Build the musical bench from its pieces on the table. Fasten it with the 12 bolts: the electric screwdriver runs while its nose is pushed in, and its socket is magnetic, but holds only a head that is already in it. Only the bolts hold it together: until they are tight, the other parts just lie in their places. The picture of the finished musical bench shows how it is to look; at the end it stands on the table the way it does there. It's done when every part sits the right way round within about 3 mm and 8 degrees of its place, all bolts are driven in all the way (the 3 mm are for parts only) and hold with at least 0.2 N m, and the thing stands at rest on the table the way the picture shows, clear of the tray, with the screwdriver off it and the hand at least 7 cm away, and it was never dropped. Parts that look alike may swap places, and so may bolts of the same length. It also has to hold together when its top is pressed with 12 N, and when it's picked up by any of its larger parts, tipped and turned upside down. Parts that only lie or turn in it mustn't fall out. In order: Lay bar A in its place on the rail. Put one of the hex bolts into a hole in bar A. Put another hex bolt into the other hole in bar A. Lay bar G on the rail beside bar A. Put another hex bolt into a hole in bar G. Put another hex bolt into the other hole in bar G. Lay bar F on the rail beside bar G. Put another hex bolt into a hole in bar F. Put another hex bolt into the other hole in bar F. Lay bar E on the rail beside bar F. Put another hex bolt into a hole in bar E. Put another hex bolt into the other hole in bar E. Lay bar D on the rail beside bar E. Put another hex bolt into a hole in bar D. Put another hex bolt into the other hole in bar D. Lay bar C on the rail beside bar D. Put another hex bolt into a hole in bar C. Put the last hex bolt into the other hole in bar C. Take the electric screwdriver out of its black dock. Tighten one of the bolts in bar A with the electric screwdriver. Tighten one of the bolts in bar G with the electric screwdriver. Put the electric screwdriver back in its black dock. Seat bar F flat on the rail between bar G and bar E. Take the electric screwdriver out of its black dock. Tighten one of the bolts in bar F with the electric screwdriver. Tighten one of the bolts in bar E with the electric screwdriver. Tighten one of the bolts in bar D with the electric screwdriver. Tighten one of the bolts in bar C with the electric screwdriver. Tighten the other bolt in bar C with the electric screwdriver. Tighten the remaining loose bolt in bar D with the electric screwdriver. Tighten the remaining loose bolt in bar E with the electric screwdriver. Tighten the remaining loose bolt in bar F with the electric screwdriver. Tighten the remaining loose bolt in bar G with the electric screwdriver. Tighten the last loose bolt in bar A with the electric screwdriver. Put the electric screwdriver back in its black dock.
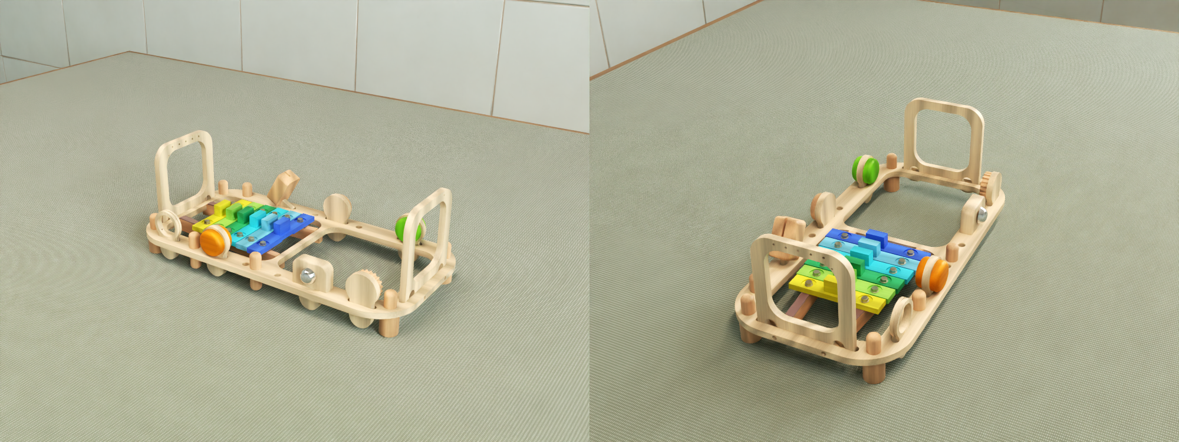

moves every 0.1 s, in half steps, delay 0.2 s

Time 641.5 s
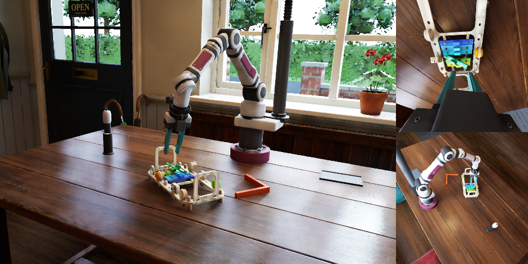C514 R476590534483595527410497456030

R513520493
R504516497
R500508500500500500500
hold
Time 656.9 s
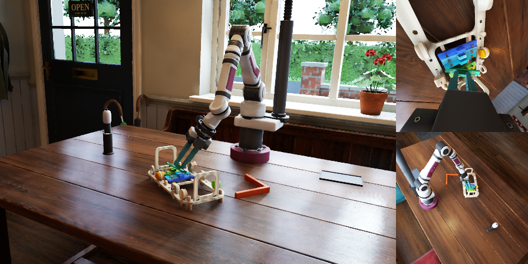C514 R480602537447584512416451478017

hold
hold
hold
hold
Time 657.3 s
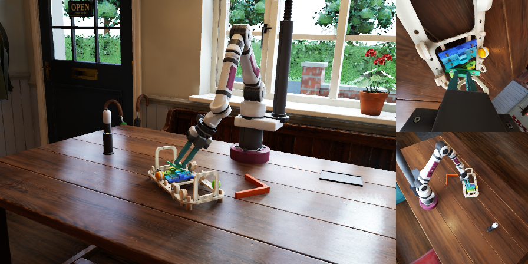C514 R480601537447584513416451478017

hold
hold
hold
hold
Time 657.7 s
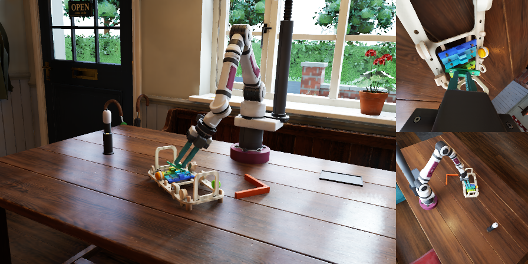C514 R480601537447584513416451478017

R498496498504494497500
R497492496509486496500
R497492494511484494500
R497496494511486494500
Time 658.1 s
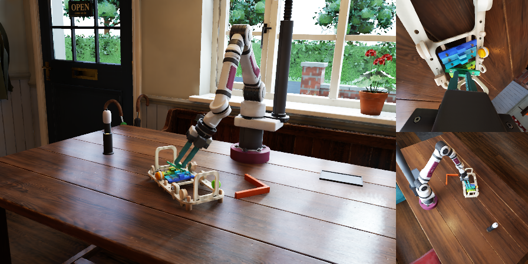C514 R479601537448585512416452474017

R497498494511486492500
R497498494511488492500
R497498494512488490500
R497500496512488490500
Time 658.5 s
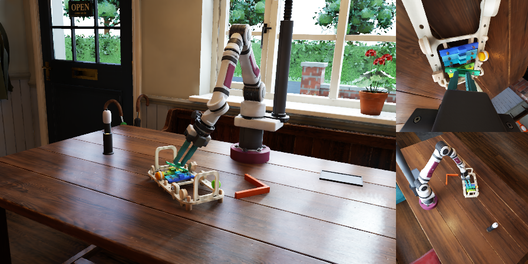C514 R479600536451586514417459462017

R497502496510490490500
R497502496510494488500
R497504496510496486500
R497506496509498484500
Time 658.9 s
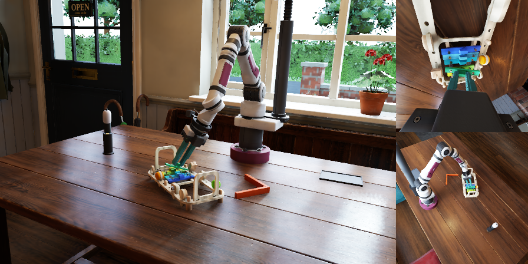C514 R478600535456588517418468453017

R497506496509500484500
R498506498509500484500
R498506498509500484500
R498506498509500482500
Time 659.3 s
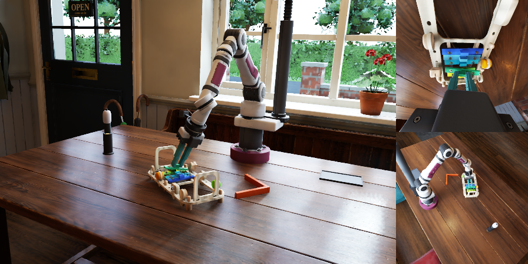C514 R478601534467591524415482450017

R496506499509500482500
R496504499509502484500
R498502498506500491500
hold
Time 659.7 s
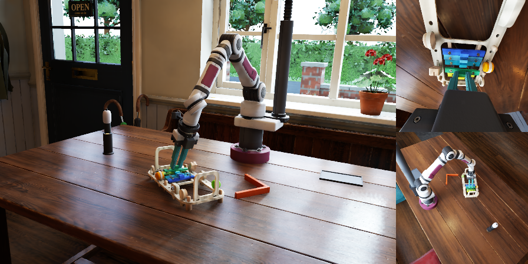C514 R477602534479593530414497449017

R500500500500500500500
hold
hold
hold
hold
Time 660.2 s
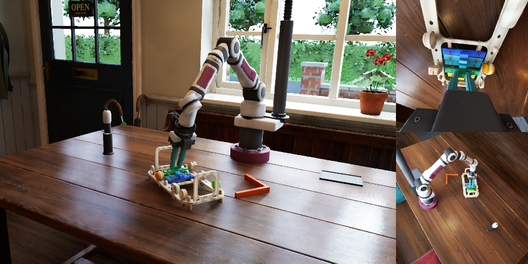C514 R477603534481593532414500449017

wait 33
R500502500498500498500
R500504502495500497500
R500504502495500497500
R500506500496500499500
R500504500496500499500
hold
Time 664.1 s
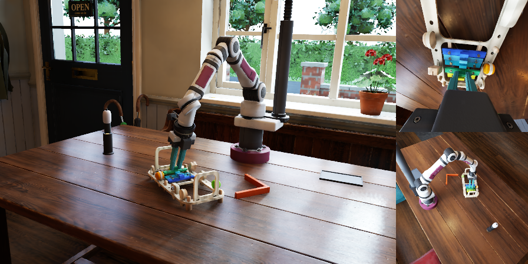C514 R477603534483594530414500449017

R500500500500500500500
hold
hold
hold
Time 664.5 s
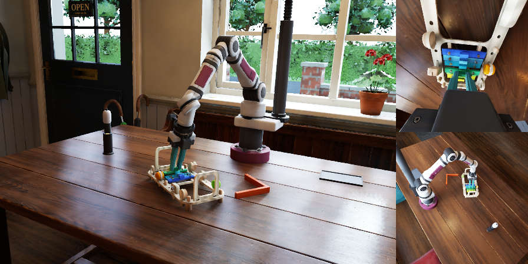C514 R477604534483594528414500449017

hold
hold
R502500500502500502500
R502502500505500503500
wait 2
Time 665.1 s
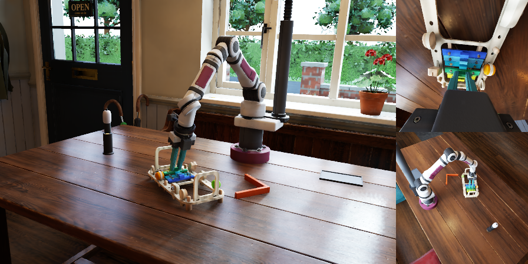C514 R477604534482594530414500449017

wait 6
R500502500
R500504500
R500506500
R500506500
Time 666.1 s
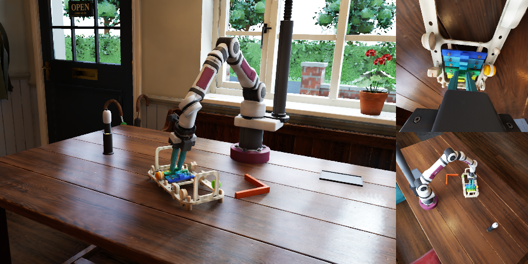C514 R477604534482593530414500449017

R500504500
R500504500
R500504500
R500506500
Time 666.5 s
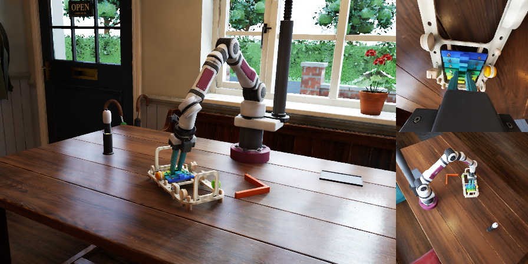C514 R477606534482593530414500449017

hold
R502504500
hold
hold
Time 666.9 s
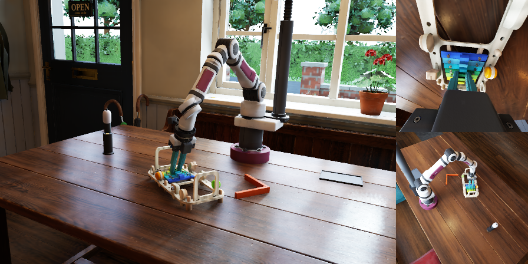C514 R477606534482593531414500449017

hold
hold
hold
hold
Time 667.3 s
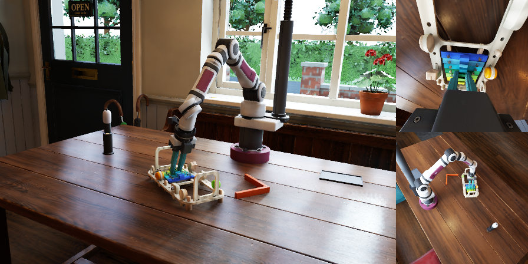C514 R477606534482593531414500449017

hold
hold
hold
hold
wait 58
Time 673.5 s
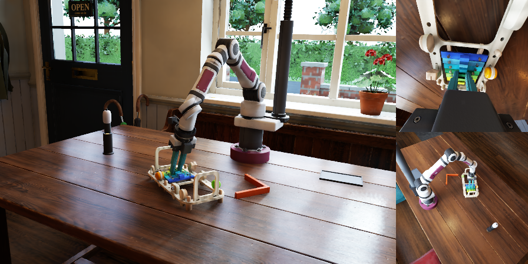C514 R477606534482593531414500449017

hold
hold
R500500500
hold
R498500500
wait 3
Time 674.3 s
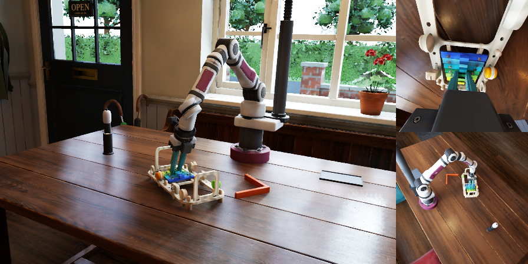C514 R477606534482593530414500449017

R500502500
hold
hold
hold
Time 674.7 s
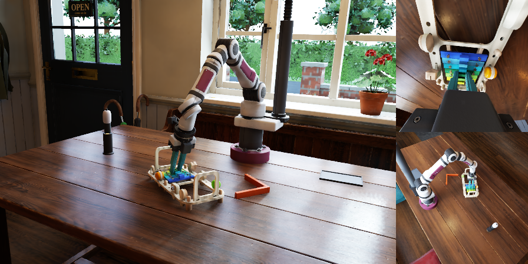C514 R477606534482593531414500449017

hold
hold
hold
hold
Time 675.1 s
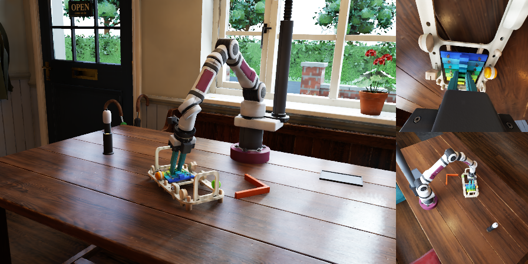C514 R477606534482593531414500449017

hold
hold
hold
hold
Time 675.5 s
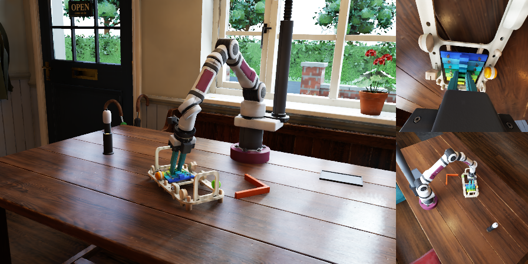C514 R477606534482593531414500449017

hold
hold
hold
hold
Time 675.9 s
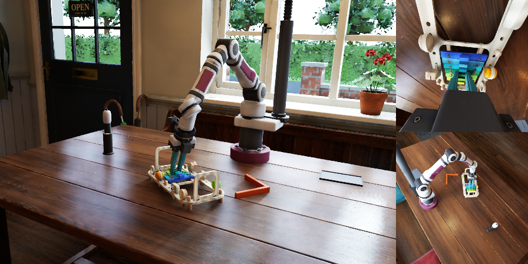C514 R477606534482593531414500449017

R500502500500500500515
R500502500500500500506
hold
hold
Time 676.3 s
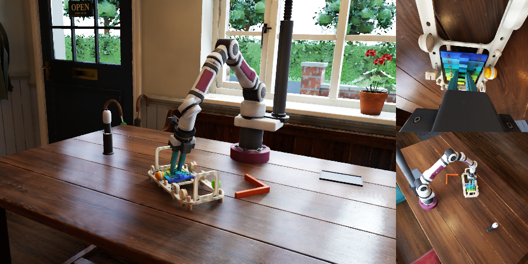C514 R477606534482593531414500449017

hold
hold
hold
hold
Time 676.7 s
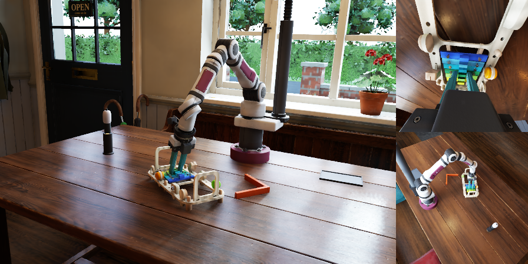C514 R477607534482593531414500449023

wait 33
R500488502
R498464502
R493442503498506500500
R483428509494514503500
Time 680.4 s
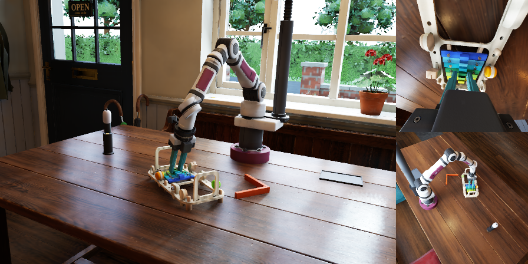C514 R477605534482593531414500449023

R470432516491524504537
R459450522487530505500
R454466525485534507500
R454474525487536507500
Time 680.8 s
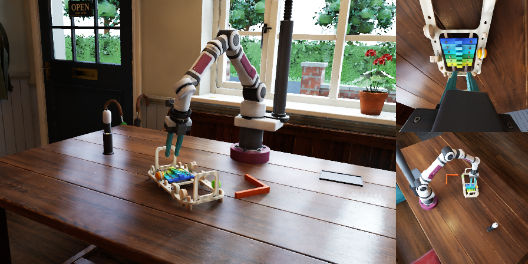C514 R471590537484595526407495463037

R452478527487536507500
R450482528487534507500
R451484530485534509500
R451484530485536509500
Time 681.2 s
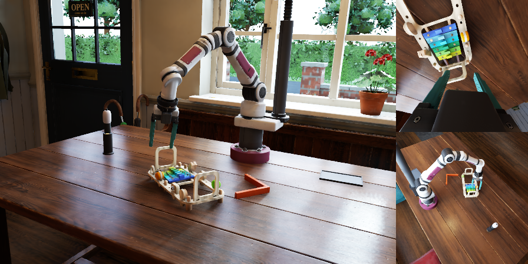C514 R461585543486597520401488489060

R451486532487536508500
R453486533487534508500
R456486535487534508500
R456484537487536508500
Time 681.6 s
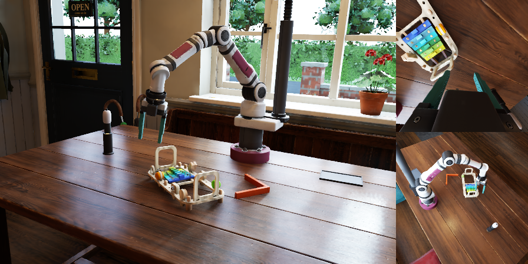C514 R450582549485598514403483516060

R457484541487536508500
R457486543487534508500
R458486545487534508500
R458486545485536509500
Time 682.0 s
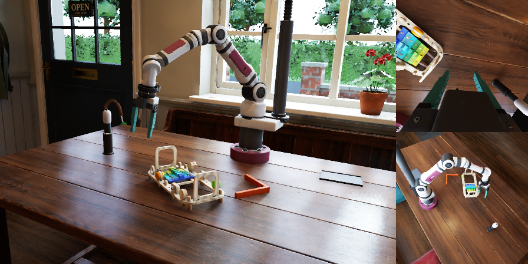C514 R441579558483598508412481543060

R458484547487536508500
R459480551487534508500
R459480554488534510500
R461482554488536510500
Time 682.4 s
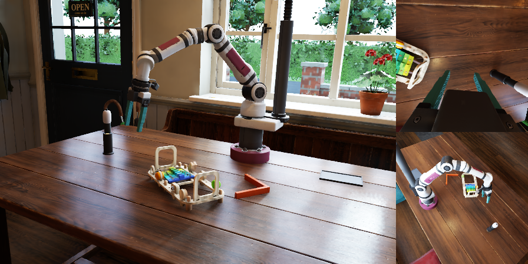C514 R433576566479598504425482563060

R462480558488536510500
R462480560488534510500
R465480562488534510500
R467480561487536508500
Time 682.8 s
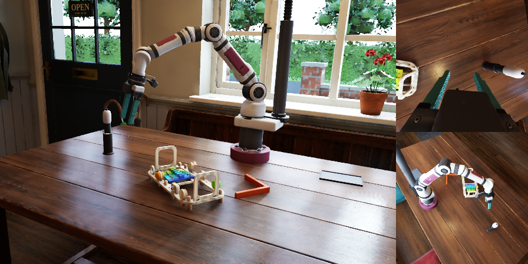C514 R425571579473596500445484582060

R467478563488536510500
R469480563488534510500
R471482564488534510500
R474484568488534510500
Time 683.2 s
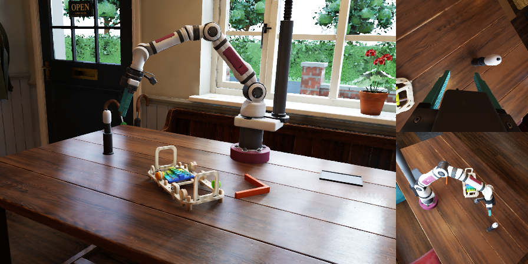C514 R417567593465594498472491596060

R480500565490532510500
R482528556492528510500
R487548539495520507500
R495552517
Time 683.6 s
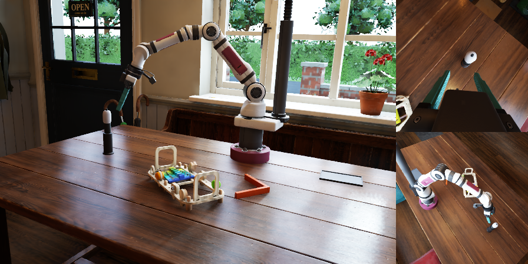C514 R412567607459591499495499600060

R499540504
R500520500500500500500
hold
hold
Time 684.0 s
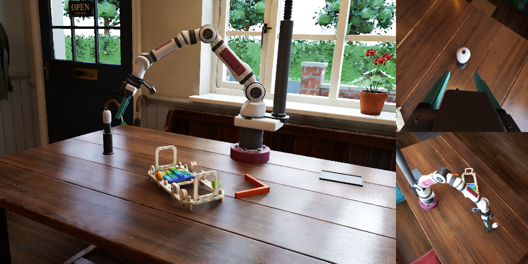C514 R411575609458591500499500600060

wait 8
R487508498
R473518499
R457528500
R447534500
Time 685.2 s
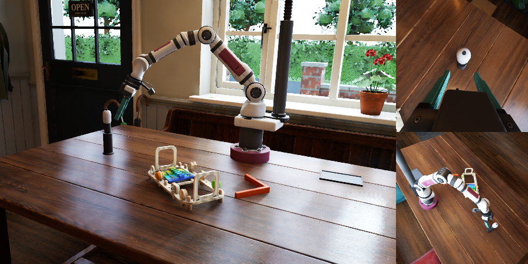C514 R408577609458591500499500600060

R447530500
R455520498
R467510498
R480506500498500502460
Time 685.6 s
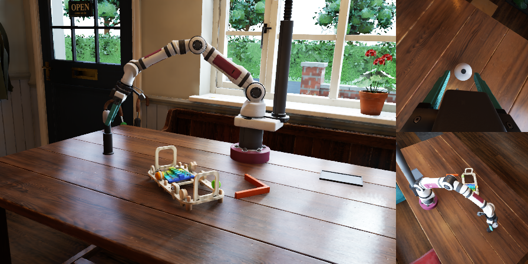C514 R399583609459591500499500600060

R490502500498500502460
R496500501500500502460
R498498500500500502460
R500500500500500500460
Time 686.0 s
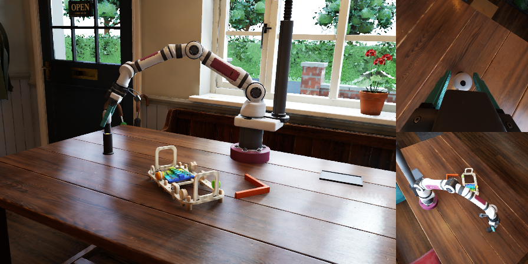C514 R395584609458591500499500600041

hold
hold
hold
hold
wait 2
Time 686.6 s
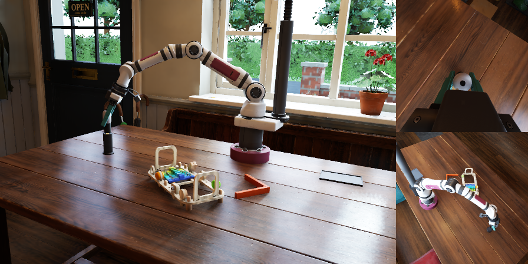C514 R395584609458591500499500600035

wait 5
R500496500
R500480498
R500456498
R500428500
R502410500
R505404485500498500500
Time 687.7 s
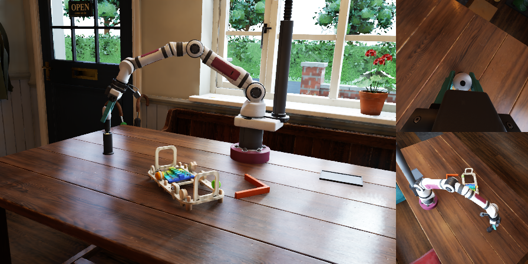C514 R395578608458591499499500600035

R510414466502496500500
R521440439502492500500
R535468414498488498500
R541484403500486500500
